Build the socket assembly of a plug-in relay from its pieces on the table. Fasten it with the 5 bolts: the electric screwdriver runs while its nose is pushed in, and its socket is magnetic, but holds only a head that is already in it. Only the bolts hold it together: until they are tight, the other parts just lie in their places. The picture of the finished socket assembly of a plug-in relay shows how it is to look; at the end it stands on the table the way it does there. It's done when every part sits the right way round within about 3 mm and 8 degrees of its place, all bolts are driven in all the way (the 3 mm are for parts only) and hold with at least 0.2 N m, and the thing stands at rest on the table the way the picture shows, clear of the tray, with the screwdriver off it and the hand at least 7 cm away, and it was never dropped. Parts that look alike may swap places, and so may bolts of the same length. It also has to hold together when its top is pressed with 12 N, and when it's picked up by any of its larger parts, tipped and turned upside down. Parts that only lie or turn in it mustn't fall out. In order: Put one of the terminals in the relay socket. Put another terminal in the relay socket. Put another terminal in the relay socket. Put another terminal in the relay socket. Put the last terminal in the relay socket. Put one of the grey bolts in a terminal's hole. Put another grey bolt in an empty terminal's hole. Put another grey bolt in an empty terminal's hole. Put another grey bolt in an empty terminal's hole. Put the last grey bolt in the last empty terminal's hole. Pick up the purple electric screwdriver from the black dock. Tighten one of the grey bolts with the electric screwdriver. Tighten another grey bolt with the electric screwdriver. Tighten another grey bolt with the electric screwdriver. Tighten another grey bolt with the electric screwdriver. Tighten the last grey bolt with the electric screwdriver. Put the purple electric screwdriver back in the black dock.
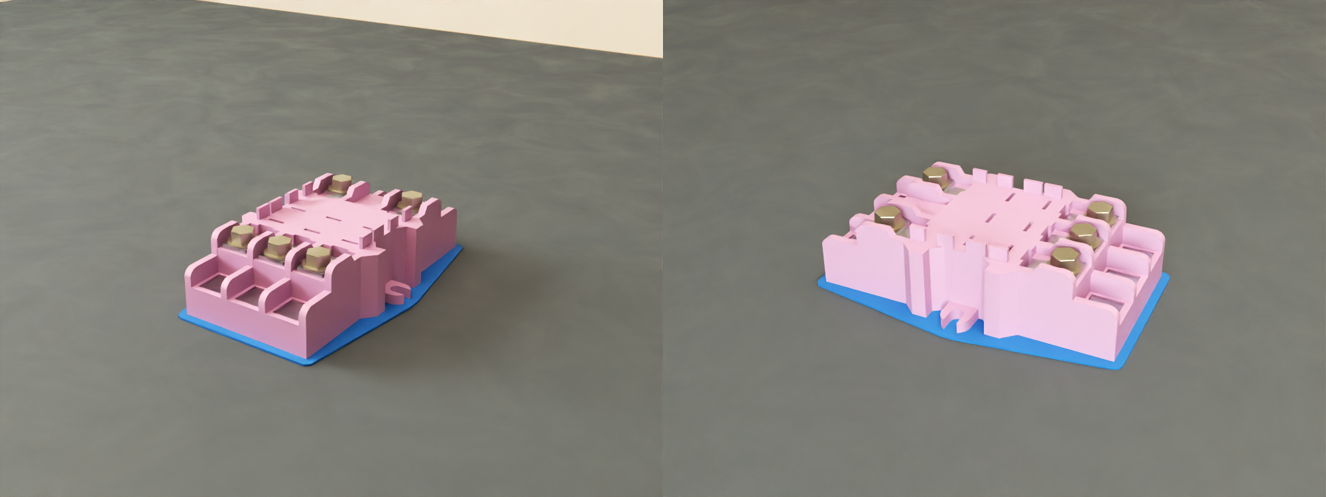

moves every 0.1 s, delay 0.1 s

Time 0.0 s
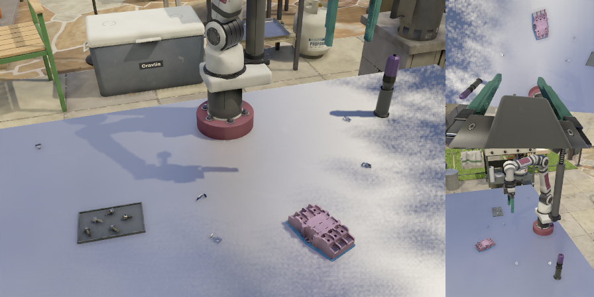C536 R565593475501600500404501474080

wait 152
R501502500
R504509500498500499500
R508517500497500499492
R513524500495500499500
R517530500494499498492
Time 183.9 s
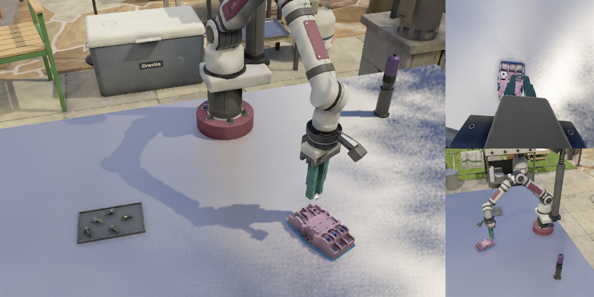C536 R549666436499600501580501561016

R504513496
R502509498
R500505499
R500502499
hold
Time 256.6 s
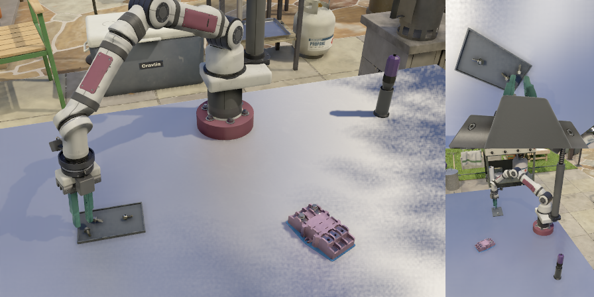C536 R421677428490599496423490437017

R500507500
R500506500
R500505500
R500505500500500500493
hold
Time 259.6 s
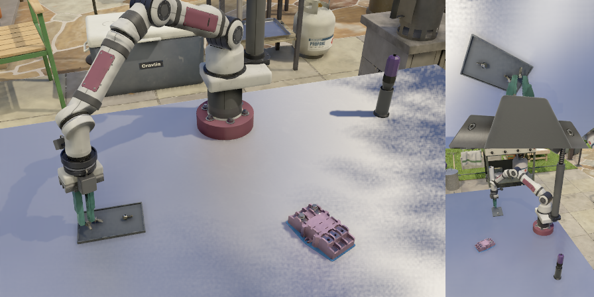C536 R424674428492600496420491441010

R527492498501511492500
R533493498501513490500
R536493498502514489500
R539492498503516488500
R543491498504518486500
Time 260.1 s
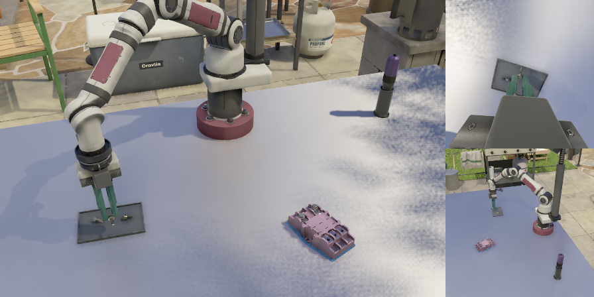C536 R439670427506600499409505460010

R546490497505519485500
R550490496506520484500
R554491495508522483500
R558491494510523483500
R560491494511523482500
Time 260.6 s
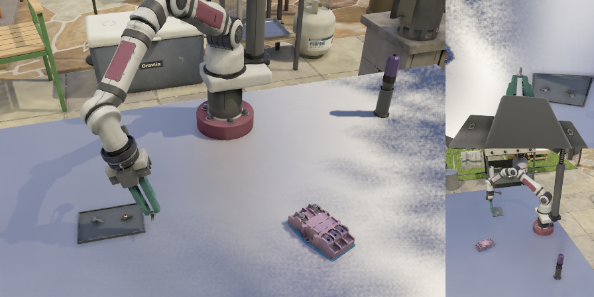C536 R464665425531595502405531496010

R563491494513523481500
R564491494515523481500
R564491495517522481500
R564493496518522482500
R563497496520521482500
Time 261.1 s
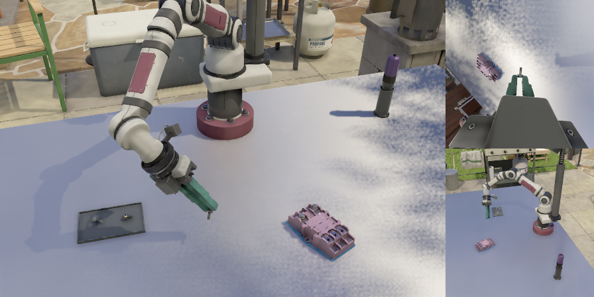C536 R496661423559580507425552542010

R562499496521520482500
R562501497522518483500
R559502497521517484500
R556503496521515485500
R552502496521514486500
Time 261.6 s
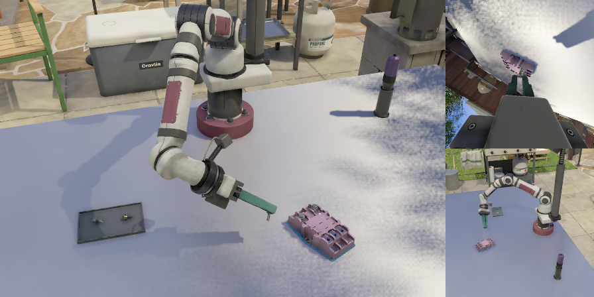C536 R526661421581557511459544580010

R548501497520512487500
R544500498519511488500
R541500498517509489500
R537500498516507491500
R532501497514506492500
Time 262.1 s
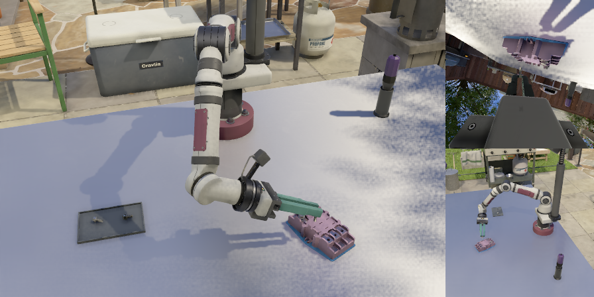C536 R549661420593536511481519596010

R527503496513506493500
R523507497511505494500
R518510498509504495500
R511511498505502497500
R505510499502501498500
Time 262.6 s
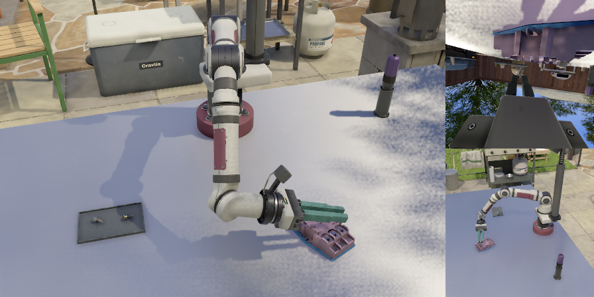C536 R562664419596524510489501599010

R502509500
R501507500
hold
hold
hold
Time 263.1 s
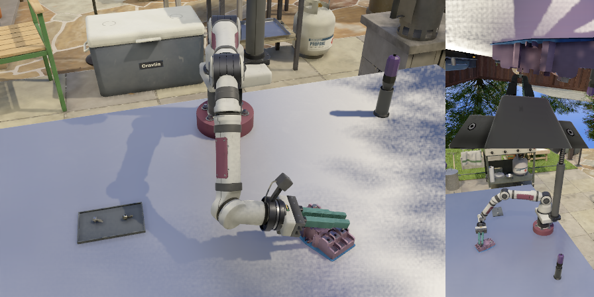C536 R562667419597523510490500599010

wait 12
R500501500501500502500
R500501500501500504500
R500501500501500504500
R500502500
R500503500
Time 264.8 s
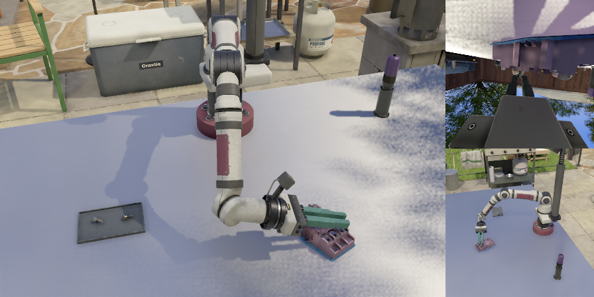C536 R562668419596527510490499599010

R500503500
R500502500
R500502500
R500503500
R500503500499500499500
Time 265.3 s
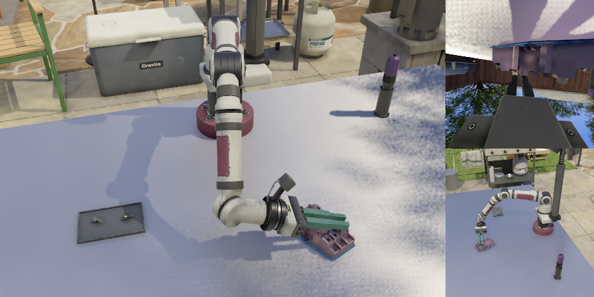C536 R562669419596527510490499599010

R500503500
R500503500
hold
R500502500
R500502500
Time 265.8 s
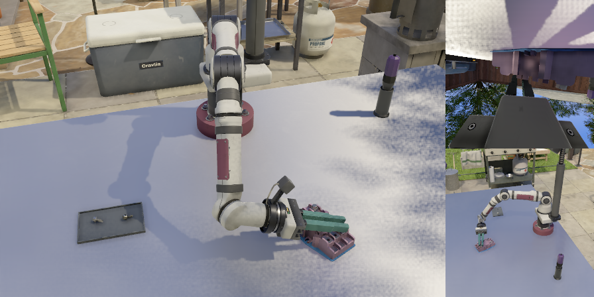C536 R562671419596527510490500599010

R500502500500500499500
hold
R500500500500500500514
R500500500500500501507
hold
